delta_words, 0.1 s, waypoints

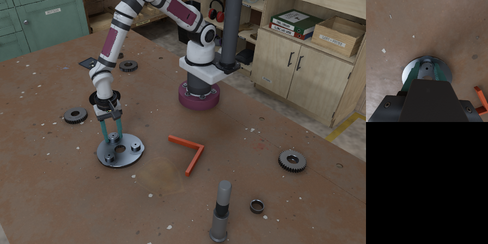R -241 731 784, 0 100 0, 90 0 44, 37. Camera 758, 0 65 76, 100 0 0

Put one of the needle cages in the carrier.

R right 1 down 2 tipaway 0 open 10
